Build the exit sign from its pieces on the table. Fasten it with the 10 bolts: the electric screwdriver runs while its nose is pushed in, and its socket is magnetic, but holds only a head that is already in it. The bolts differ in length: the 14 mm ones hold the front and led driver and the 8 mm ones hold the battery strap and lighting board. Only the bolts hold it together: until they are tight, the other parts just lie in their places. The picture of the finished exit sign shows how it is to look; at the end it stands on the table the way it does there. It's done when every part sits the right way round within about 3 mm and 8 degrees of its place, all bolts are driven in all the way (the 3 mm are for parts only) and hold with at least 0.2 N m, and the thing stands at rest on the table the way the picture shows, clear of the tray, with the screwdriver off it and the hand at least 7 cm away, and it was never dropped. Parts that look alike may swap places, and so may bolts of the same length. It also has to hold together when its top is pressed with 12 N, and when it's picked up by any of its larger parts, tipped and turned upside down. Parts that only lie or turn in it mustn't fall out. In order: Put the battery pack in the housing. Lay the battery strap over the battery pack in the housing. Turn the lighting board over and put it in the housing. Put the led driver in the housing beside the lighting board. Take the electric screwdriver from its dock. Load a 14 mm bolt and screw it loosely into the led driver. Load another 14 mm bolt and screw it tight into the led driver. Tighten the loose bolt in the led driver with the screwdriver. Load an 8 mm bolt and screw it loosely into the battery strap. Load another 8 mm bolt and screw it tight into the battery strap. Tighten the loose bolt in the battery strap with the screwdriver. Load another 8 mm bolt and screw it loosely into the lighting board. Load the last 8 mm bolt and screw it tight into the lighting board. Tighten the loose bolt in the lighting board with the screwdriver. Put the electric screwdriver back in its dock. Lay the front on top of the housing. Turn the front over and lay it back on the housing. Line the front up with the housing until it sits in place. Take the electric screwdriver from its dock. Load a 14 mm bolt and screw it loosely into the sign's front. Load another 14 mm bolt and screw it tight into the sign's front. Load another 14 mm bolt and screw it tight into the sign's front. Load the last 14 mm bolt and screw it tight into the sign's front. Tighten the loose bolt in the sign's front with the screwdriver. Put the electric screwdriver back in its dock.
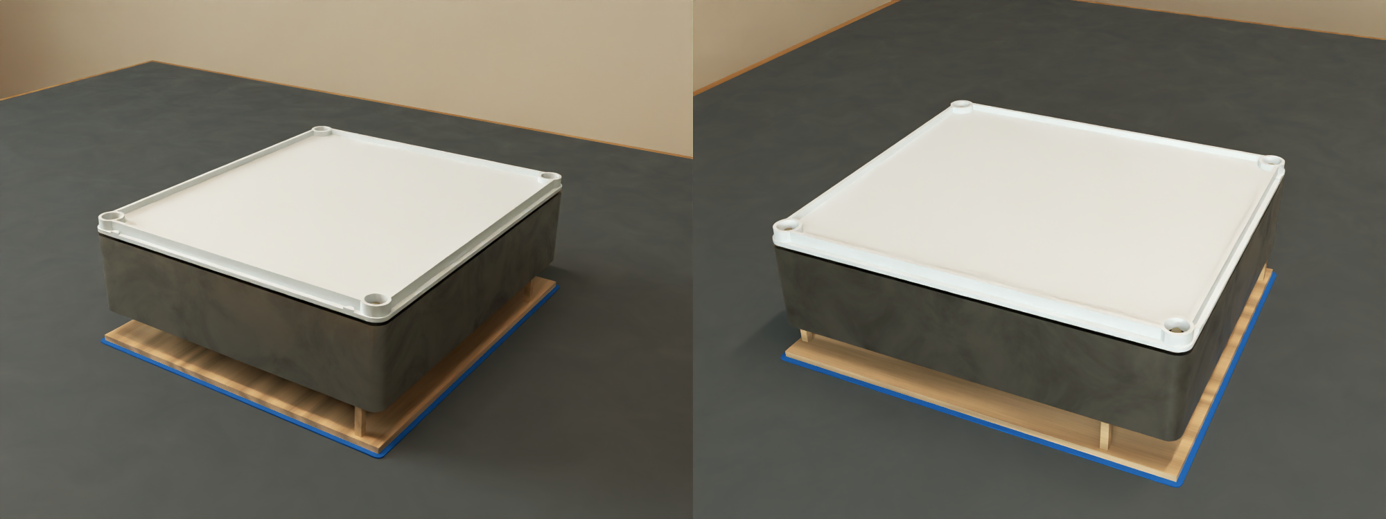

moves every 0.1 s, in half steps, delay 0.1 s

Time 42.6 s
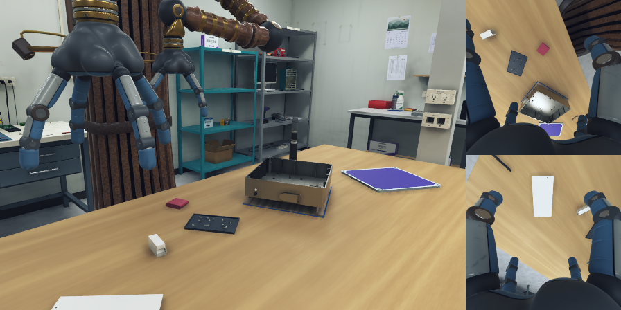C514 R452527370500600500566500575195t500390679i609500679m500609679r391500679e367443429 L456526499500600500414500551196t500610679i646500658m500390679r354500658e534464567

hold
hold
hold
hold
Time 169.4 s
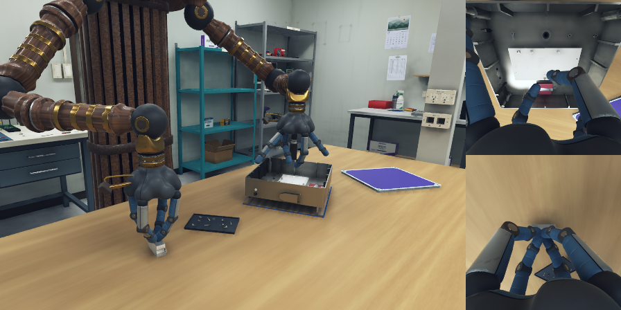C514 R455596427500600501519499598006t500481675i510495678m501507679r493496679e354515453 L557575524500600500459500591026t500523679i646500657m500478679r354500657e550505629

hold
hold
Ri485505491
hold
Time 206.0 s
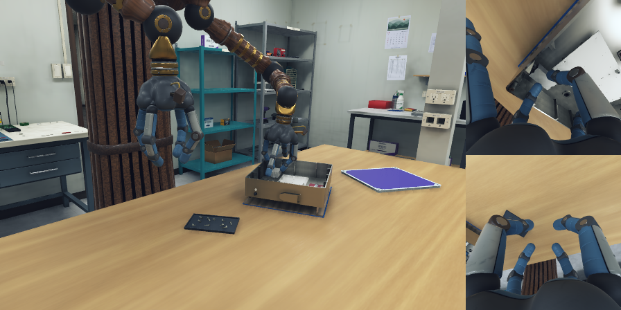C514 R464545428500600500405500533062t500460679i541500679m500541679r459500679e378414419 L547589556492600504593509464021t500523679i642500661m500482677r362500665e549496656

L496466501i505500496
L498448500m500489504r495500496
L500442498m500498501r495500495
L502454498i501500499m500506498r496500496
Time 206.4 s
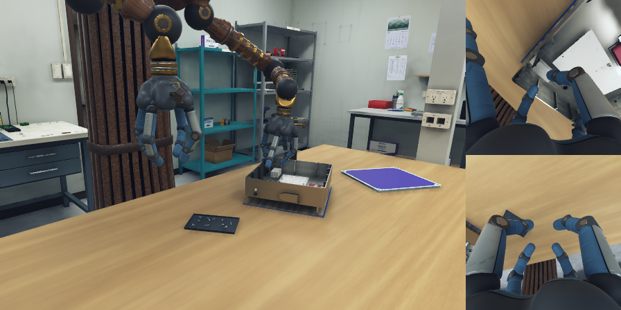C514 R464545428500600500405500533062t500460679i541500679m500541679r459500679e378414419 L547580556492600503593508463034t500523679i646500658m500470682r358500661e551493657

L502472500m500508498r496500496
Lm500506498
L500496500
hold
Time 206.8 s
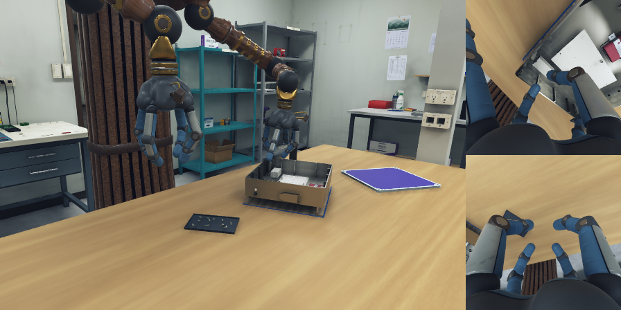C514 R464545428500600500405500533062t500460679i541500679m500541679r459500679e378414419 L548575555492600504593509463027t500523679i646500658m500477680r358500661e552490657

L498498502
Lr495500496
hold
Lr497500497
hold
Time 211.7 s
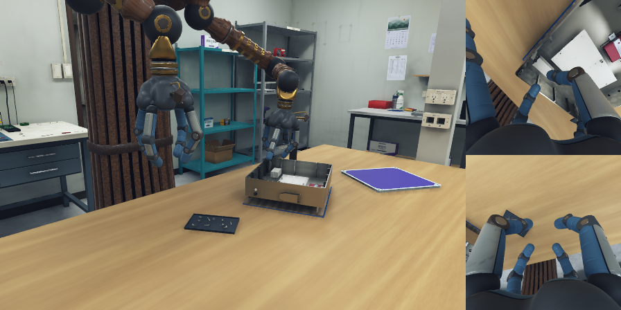C514 R464545428500600500405500533073t500453681i549500681m501546681r451500681e378414419 L548575555492600504593509463026t500523679i646500658m500477679r354500657e552490657

Rt500446497i584500477m499555497r416500477
Ri559500474m499540494r441500474
Rt500480495r471500482
Rt500491497i512500491r488500491
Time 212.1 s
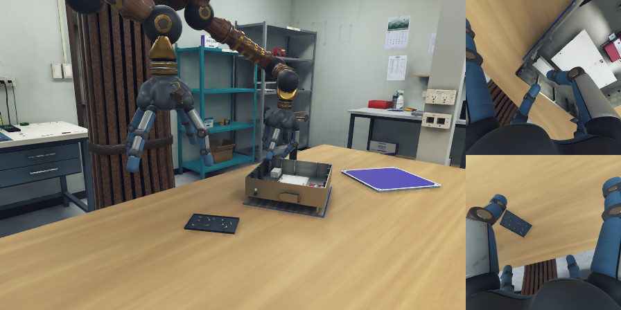C514 R464545428500600500405500533190t500395680i638500663m500605680r362500663e378414419 L548575555492600504593509463026t500523679i646500658m500477679r354500657e552490657

Ri505500496m500503499r495500496
hold
Rt500501500
hold
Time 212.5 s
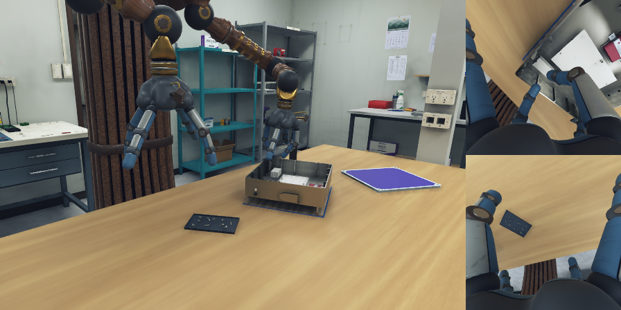C514 R464545428500600500405500533195t500389678i646500658m500609679r354500657e378414419 L548575555492600504593509463026t500523679i646500658m500477679r354500657e552490657

Lt500510504i496500504m500490504r504500504
Lt500537508i485500511m500463508r515500511
Lt500564506i473500518m500434505r528500518
Lt500564499i469500517m500430497r531500517
Lt500547493m500446492r522500511
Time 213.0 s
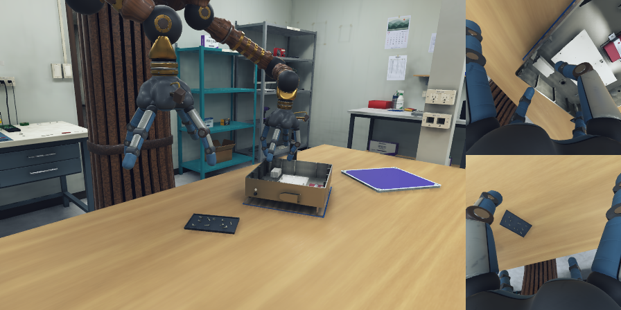C514 R464545428500600500405500533195t500390679i646500658m500609679r354500657e378414419 L548575555492600504593509463096t500559688i632500668m500444687r368500668e552490657

Lt500529492i488500505m500471492
Lt500515495
hold
hold
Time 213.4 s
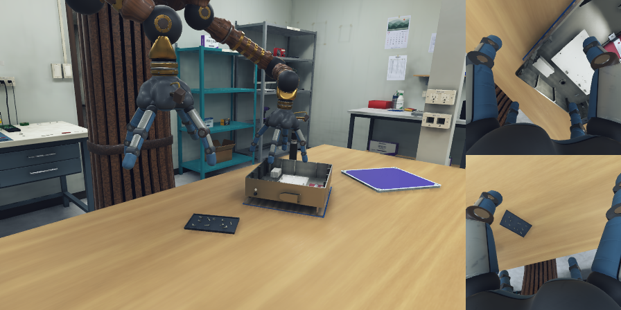C514 R464545428500600500405500533195t500390679i646500658m500609679r354500657e378414419 L548575555492600504593509463196t500610680i610500679m500391680r389500679e552490657

Lt500498500
Lt500498500
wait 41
R498500502t500503500m500498500 Lt500498500i498500500m500502500r503500500
R499510510500498500500t500509500m500492500 L498486502t500492500i492500500m500508500r508500500
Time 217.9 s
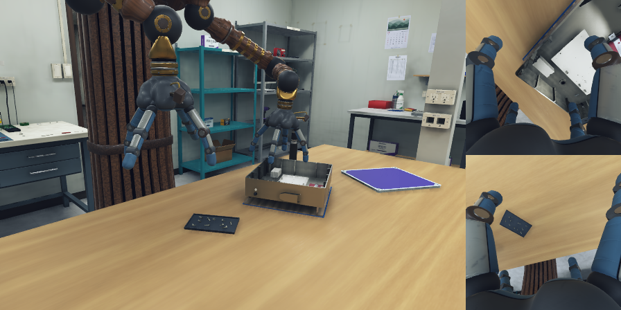C514 R464545428500600500405500533195t500390679i646500658m500609679r354500657e378414419 L548575555492600504593509463196t500610679i610500679m500390679r390500679e552490657

R501524522500496500500t500513500m500488500 L498468502500498500500t500488500i488500500m500512500r512500500
R509544540500492500500t500511500m500489500 L499442506500494498500t500489500i489500500m500511500r511500500
R517560555500488500500t500508500m500489500e549544494 L502422512500488498500t500492500i490500500m500511500r511500500e507480511
R521566567500486500500t500505500m500489500 L507420527502472500500t500495500i490500500m500511500r511500500
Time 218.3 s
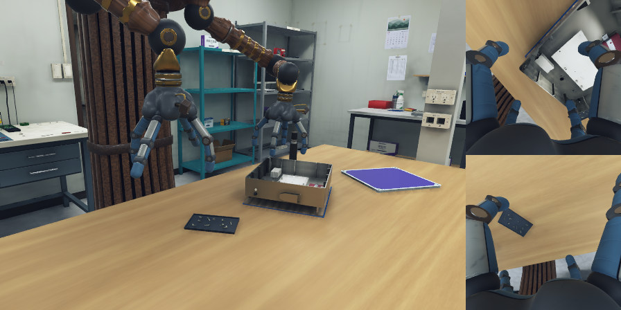C514 R466553434500600501404500528173t500404679i646500658m500596679r354500657e381418418 L548565556493600503594508467174t500597679i597500679m500403679r403500679e553487658

R523566572498486500500t500505500m500489500 L513430542504456501500t500495500i490500500m500511500r511500500
R522568576498486500500t500506500m500489500 L517448553504446499500t500494500i490500500m500511500r511500500
R522572578500486500500t500507500m500489500e566564505 L522468559504438497500t500493500i489500500m500511500r511500500
R520576575500486500500t500508500m500489500 L522480559504434497500t500492500i489500500m500511500r511500500e461514549
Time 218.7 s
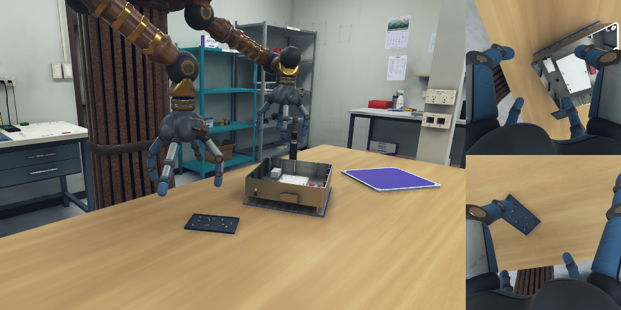C514 R471568449499600500402499518152t500411679i646500658m500583679r354500657e394430418 L551552566493600503600507501153t500589679i585500679m500417679r417500679e550485666

R521576573498486498500t500508500m500488500 L522488559504434497500t500492500i489500500m500511500r511500500e472502547
R517576567500488498500t500508500m500488500 L521492557504434499500t500491500i489500500m500512500r511500500e482480548
R517570555500488498500t500508500m500488500 L519488557504434497500t500491500i489500500m500512500r512500500e478478546
R511574542500490500500t500508500m500488500e522586517 L515492556504436497500t500491500i488500500m500512500r512500500e480470546
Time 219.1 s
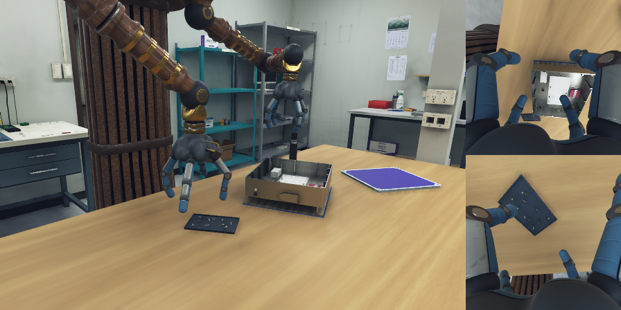C514 R476585465499600500400499508128t500422679i646500658m500569679r354500657e408445421 L557549579494600502586504551129t500579679i571500679m500430679r430500679e543483679

R506568529t500508500m500488500e502590516 L515492556502436498500t500491500i488500500m500512500r512500500e476474543
R502552514500498498500t500509500m500488500 L517492557502434498500t500490500i488500500m500512500r512500500
R499534506t500512500m500487500 L519494557502434498500t500488500i487500500m500512500r513500500e474476541
R498514502t500512500m500487497 L520494559504436497500t500488500i487500500m500512500r513500500e479466540
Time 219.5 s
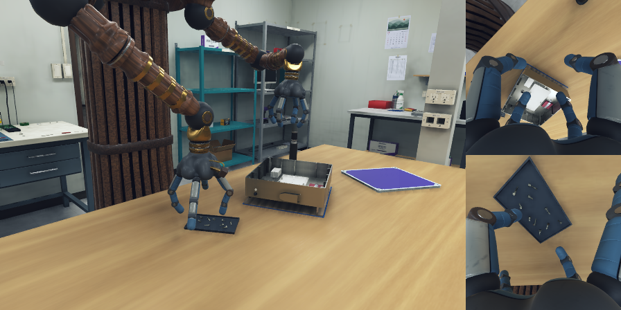C514 R477599470499600500400499504103t500432679i646500658m500555679r354500657e411462425 L560548591495600501550502587103t500567679i557500679m500445679r444500679e535480689

Rt500512500m500487492 L522492561504436497500t500488500i494500500m500506500r506500500
Rt500512500m500489489 L520490559502436498500t500487500i494500500m500505500r505500500e465490536
Rt500512500m500489487 L520490559502436498500i498500499m500501499r502500499e473470537
Rt500512494m500489491 L518492561502434498500t500494498i487500497m500512497r511500497
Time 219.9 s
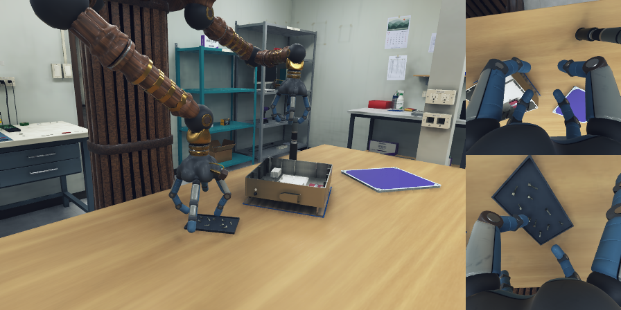C514 R477600470499600500400499504070t500448679i646500658m500538670r354500657e411463425 L566547605496600501502499600078t500551679i547500679m500453679r454500679e527475699

Rt500512489m500489495 L516492559503436496500t500488495i477500492m500522492r522500492e462496529
Rt500511487m500490499 L513492552503442496500t500484494i473500490m500526490r526500490e486450530
Rt500512490m500488500 L512490544500450498500t500489496i485500494m500515494r514500494e508398529
Rt500510495m500488500 L513488540500452500500t500507504i518500506m500483506r482500506e515380522
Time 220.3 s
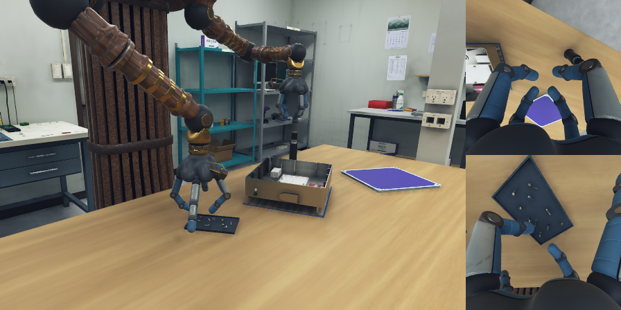C514 R477600470500600500400500504042t500464667i646500658m500526663r354500657e411463425 L570545617498600501456498590040t500536674i523500671m500476671r476500671e520469706

Rt500507497m500489499 L516488546500446498500e512372516
R498500500t500505499m500494499 L517488553500440498500e509372509
Rt500504499m500496499 L517488557500438498500t500502501e503384504
Rt500504500 L517490555498436498500e500400498
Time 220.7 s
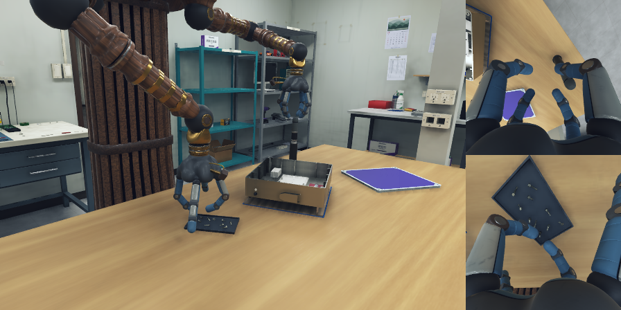C514 R477600470499600500400499504021t500473663i646500658m500514663r354500657e411463425 L574544628498600501422498563068t500545679i544500678m500457678r456500678e522441710

Rt500506500 L519492555498434498500e499412494
Rt500510500 L519496555500436500500e497430492
Rt500501499m500497498r501500501 L518504551500444498500e499454494
Rt500505496i495500504m500489493r505500504 L515520542500454498500e503480496
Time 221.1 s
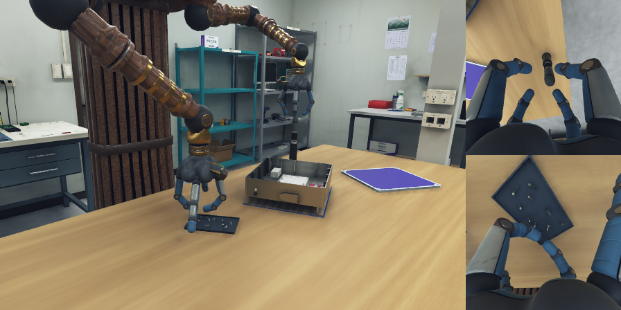C514 R477600470500600500400500504011t500482663i646500658m500513662r354500657e411464425 L579543640499600500402499518069t500545679i545500679m500456678r455500679e521422710

Rt500509492i492500506m500482486r507500506 L509540525500470500500e522490485
Rt500513491i492500506m500482485r508500506 L503556510500486500500e533506480
Rt500508494i492500506m500490491r508500506 L500562502500496498500
Rt500505497i492500506m500493495r508500506 L496566499
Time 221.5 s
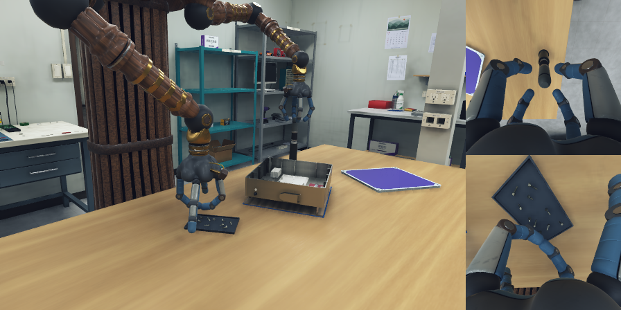C514 R477600470499600500400499504000t500487658i638500663m500502655r361500664e411463425 L581553645499600500400499499069t500545679i545500679m500456678r455500679e525419707

Rt500504498i492500505m500495496r508500505 L496564501e517550492
Rt500503499i492500505m500496497r508500505 L497562504
Rt500502499i492500505m500497498r508500505 L498558502
Ri492500504m500498498r508500505 L498554500
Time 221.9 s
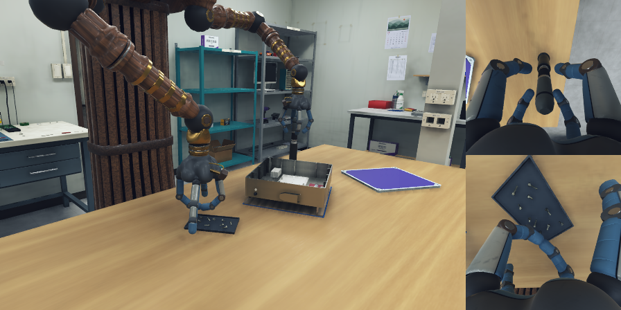C514 R477600470500600500400500504000t500487658i629500670m500502656r371500670e411464425 L581568645500600500400500499069t500545679i545500679m500456678r455500679e528430706

Rt500501499i492500504m500499499r509500505 L496542499e513534492
Rt500501500i493500504m501500500r508500504 L496524499
Rt500501500r506500503 L496508499
Rt500501500i495500503m500501500r505500502
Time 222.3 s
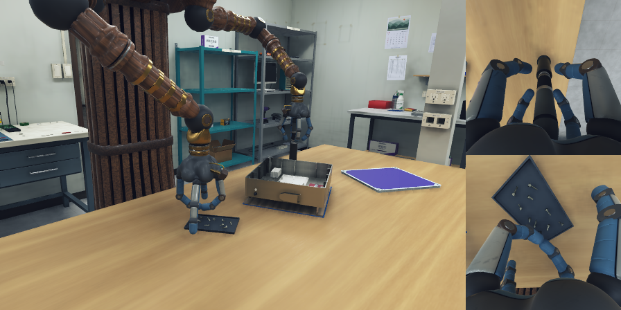C514 R477600470499600500400499504000t500487659i620500675m500503656r381500676e411464425 L581576645500600500400500499069t500545679i545500679m500456678r455500679e530437706

Rt500500499r503500501
Rt500500499m500500501
Rt500499500
Rt500501499m500499499
Rm500498498
Rt500502499m500499499
Rm500499499
Rm500498499
L496500501500500498500
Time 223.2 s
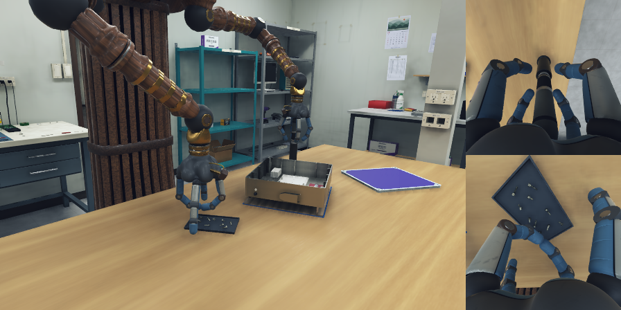C514 R477600470499600500400499504000t500487659i616500677m500503656r385500677e411464425 L581576645500600500400500499069t500545679i545500679m500456678r455500679e530438706

Rm500499499 L496502501501500496500
L494504499
Rt500501500m500499500 L494504499
Rm500499500 L496504501500500498500
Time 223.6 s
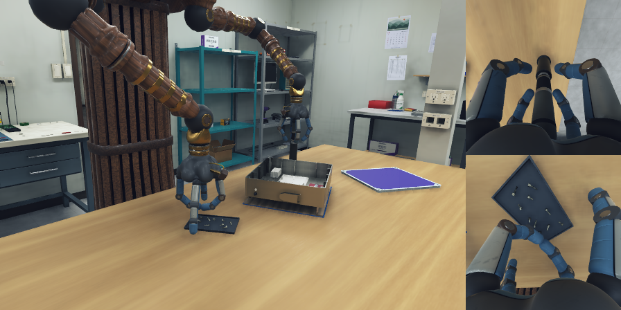C514 R477600470500600500400499504000t500487659i616500677m500503656r385500677e411464425 L581577645502600500400502499069t500545679i545500679m500456678r455500679e529438706

Rm500499500 L496504501
Rm500500499 L496504501
Rt500500499m500501500
Rt500499500m500501501 Lt500497500i498500500m500502500r502500500
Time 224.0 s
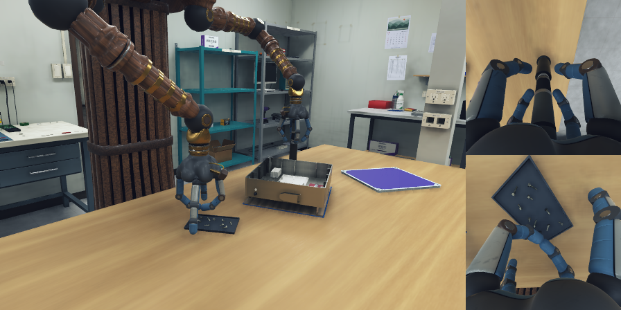C514 R477600470500600500400500504000t500487659i616500677m500504657r385500677e411464425 L580578645502600500400502499069t500545679i545500679m500456678r455500679e529439706

Rm500501501 Lt500492500i492500500m500507500r508500500
Rt500501499m500499499 Lt500488500i489500500m500511500r511500500
Rt500502499m500498498 Lt500488500i488500500m500511500r511500500
Lt500488500i488500500m500511500r512500500
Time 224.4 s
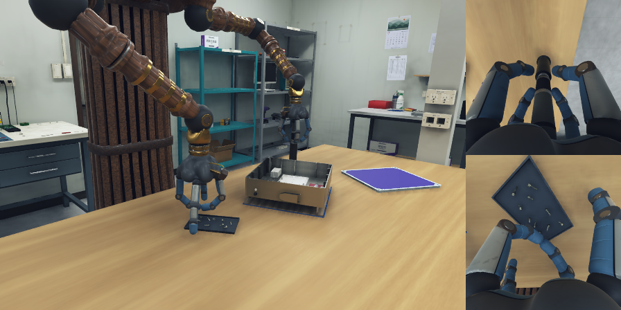C514 R477600470500600500400499504000t500486659i616500677m500504657r385500677e411464425 L580578645502600500400502499052t500535679i537500679m500463679r463500679e529439706

Rm500498499 Lt500488500i488500500m500511500r512500500
Lt500488500i488500500m500512500r512500500
Lt500489500i487500500m500512500r512500500
Rm500499499 Lt500498499i497500499m500503499r503500499
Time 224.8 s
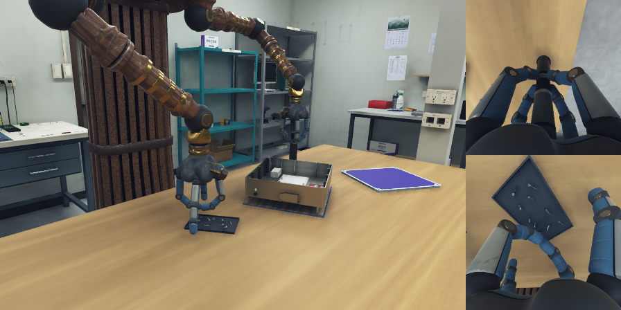C514 R477600470500600500400500504000t500487659i616500677m500504657r385500677e411464425 L580578645502600500400502499027t500522680i524500680m500476679r476500679e529439706

Lt500490493i486500491m500513492r513500492
Rt500500499m501500500 Lt500480486i473501481m500526482r526500482
Rt500499500m500500501 Lt500474483i465501475m500534476r533500476
Rt500500501 Lt500474483i465500475
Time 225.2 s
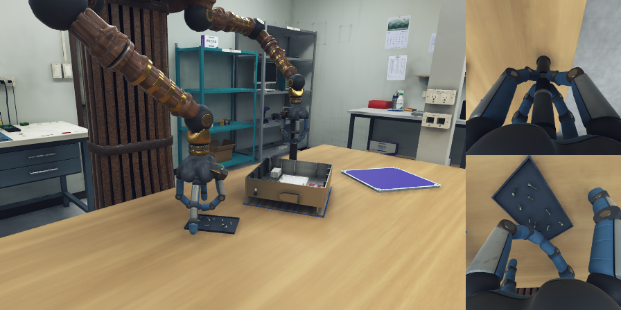C514 R477600470499600500400499504000t500486659i616500677m500504657r385500677e411464425 L580578645502600500400502499023t500521679i522500678m500478678r479500678e529439706

Rt500501500m500499499
Rt500502499
Rt500501499 Li466501476
Rm500501500
Rt500499500
hold
Rt500501500m500499500
Rt500502499m500497499
Rt500503498m500496497
Rt500501499m500498498
Rm500500499
Rt500499500m500501500 Lr532501478
Lm501533477
Rt500501500m500499500
Rt500502499m500497499
Rt500503499m500496498
Rt500502499m500498498
Rt500501499m500499499
Rt500500504i530500481m500509506r475500486
Rm500509506r469500481 Li465502476
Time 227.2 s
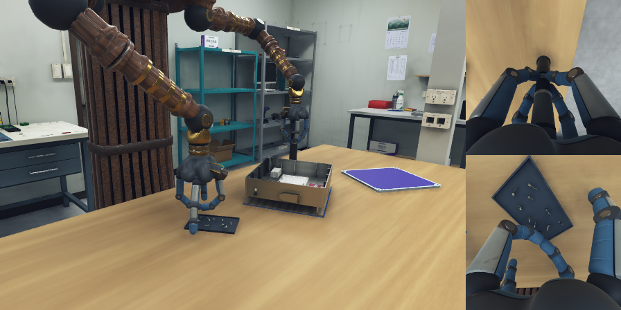C514 R477600470500600500400500504000t500487659i616500677m500504657r385500677e411464425 L580578645502600500400502499023t500521678i522500678m500478678r479500678e529439706

Rr480500487
Ri508500493r490500492
Rr495500496 Li465502475
hold
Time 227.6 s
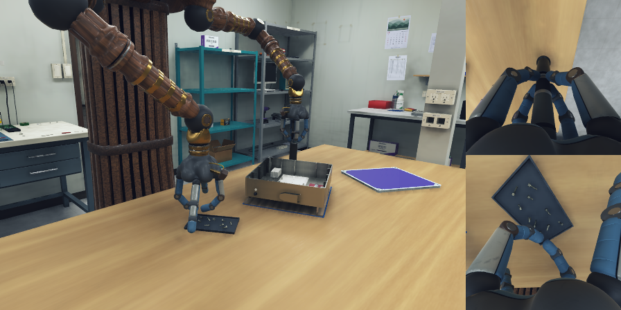C514 R477600470500600500400500504005t500487663i645500659m500512662r356500660e411464425 L580578645502600500400502499023t500521678i522500678m500478678r479500678e529439706

Ri502500498
Ri503500497
hold
hold
hold
hold
hold
hold
Lr531502478
hold
hold
hold
hold
hold
hold
hold
hold
hold
Li465503475
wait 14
Lr531502479
hold
hold
hold
hold
Li465503474
hold
hold
hold
hold
hold
Lt501474483
Lt501474483
Lt501474483
Lt501474483
Lt501474483
Lt501474483
Lt501474483
Lt501474483
Lt501474483
Lt501474483
Lt501474483m501532477
Lt501474483
Lt501474483
Lt501474483r530502479
Lt501474483
Lt501474483
Lt501474483
R498500500
R499504496
R497510494500498500500 Lt501474483
R496518487500496500500 Lt501474483
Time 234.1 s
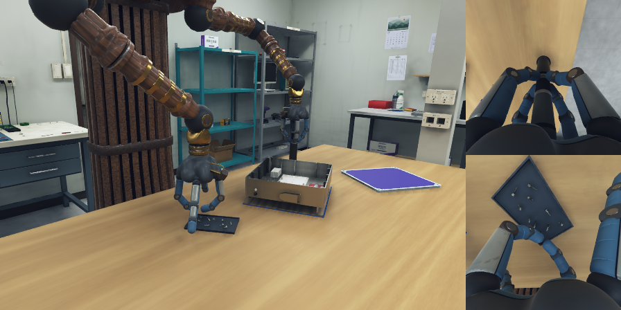C514 R477600470499600500400499504006t500487663i644500660m500512662r355500659e411464425 L580578645502600500400502499023t500521678i522500678m500478678r479500678e529439706

R496524485500494498500 Lt501474483
R498524488 Lt501474483
R497518492498496500500 Lt501474483
R498512498 Lt501474483i464503474
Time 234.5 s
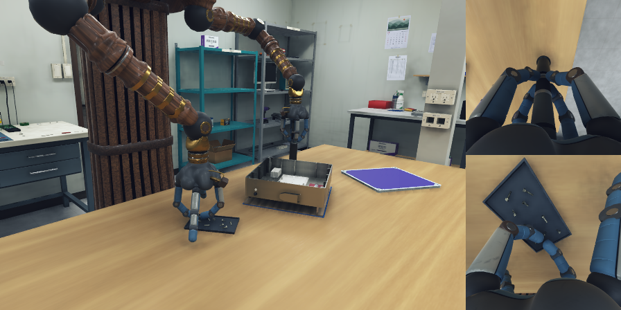C514 R477605467500600501400500500006t500487663i644500660m500512662r355500659e410466425 L580578645502600500400502499023t500521678i522500678m500478678r479500678e529439706

R500508500 Lt501474483
R498504500 Lt501474483r530503480
R496502499 Lt501474483
Lt501474483
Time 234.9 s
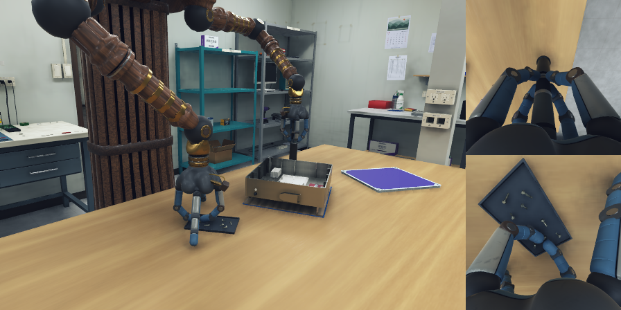C514 R477607467500600500400500499005t500488662i644500660m500512662r355500659e411468426 L580578645502600500400502499023t500521678i522500678m500478678r479500678e529439706

Rm500501501 Lt501474483
Rt500499501 Lt501474483m501532478
Lt501474483
Lt501474483
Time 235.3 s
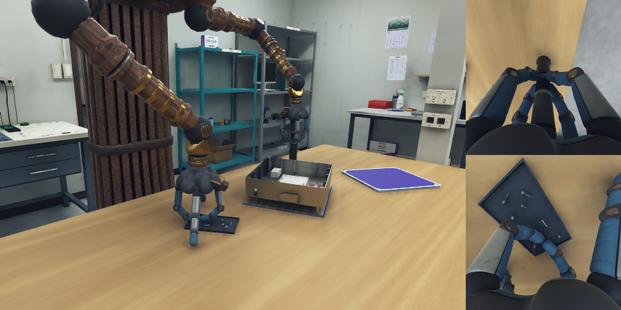C514 R477607467500600500400500499005t500488662i644500660m500512662r355500659e411468426 L580578645502600500400502499023t500521678i522500678m500478678r479500678e529439706

Lt501474483
Rt500500501i502500498m500500501 Lt501474483
Rt500504501m500496501 Lt501474483
Lt501474483i464504474
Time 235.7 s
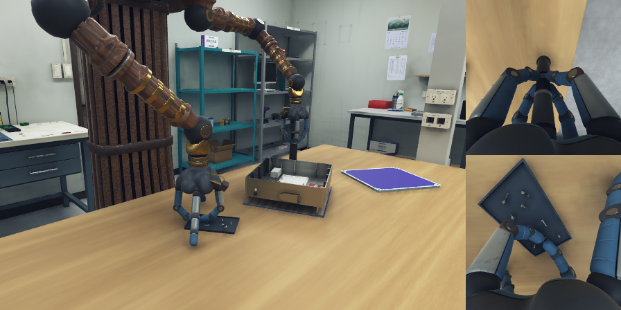C514 R477607467500600500400500499005t500488662i643500660m500512662r355500659e411468426 L580578645502600500400502499023t500521678i522500678m500478678r479500678e529439706

R498502500t500505500m500495500 Lt501474483
Rt500501499m500498499 Lt501474483
R498500500t500501499i500500499m500497498r502500502 Lt501474483
R498498498i498500501r504500504 Lt501474483
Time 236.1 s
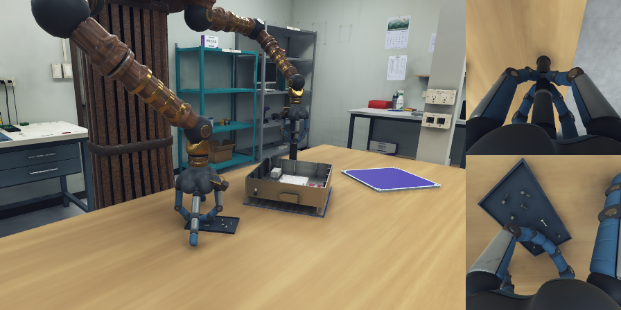C514 R477607467500600500400500499000t500493663i642500661m500508663r355500659e411468426 L580578645502600500400502499023t500521678i522500678m500478678r479500678e529439706

R498492498t500502499i498500502r505500505 Lt501474483
R496484499i499500500r505500504 Lt501474483
R496482501 Lt501474483
R498486500i501500499r502500502 Lt501474483
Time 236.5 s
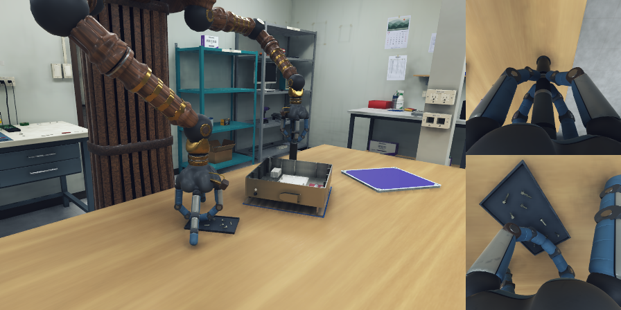C514 R477606466500600500400500499000t500493662i636500666m500508662r360500663e410466425 L580578645502600500400502499023t500521678i522500678m500478678r479500678e529439706

R500492500 Lt501474483
R498496500 Lt501474483
Lt501474483
Lt501474483
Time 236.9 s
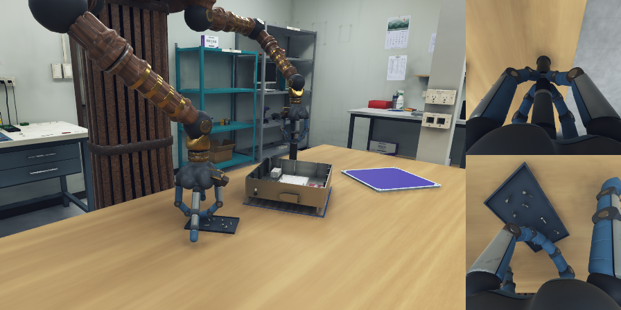C514 R477604466500600500400500499000t500493662i633500668m500508662r363500665e410465425 L580578645502600500400502499023t500521678i522500678m500478678r479500678e529439706

Rr501500500 Lt501474483
Lt501474483i464504473
Rr502500501 Lt501474483
Rr505500504 Lt501474483
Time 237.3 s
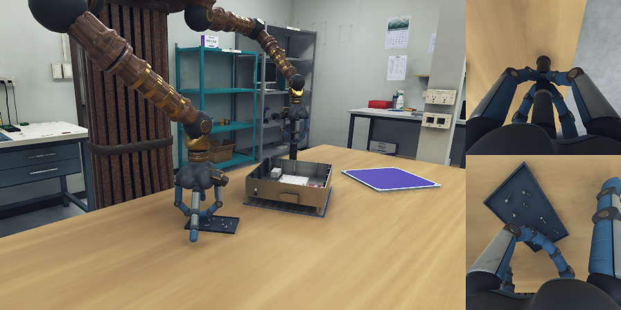C514 R477604466500600500400500499000t500493662i633500668m500507662r364500666e410465425 L580578645502600500400502499023t500521678i522500678m500478678r479500678e529439706

Lt501474483m502531478
Lt501474483
R498498500r500500499 Lt501474482
R498494500r498500498 Lt501474482
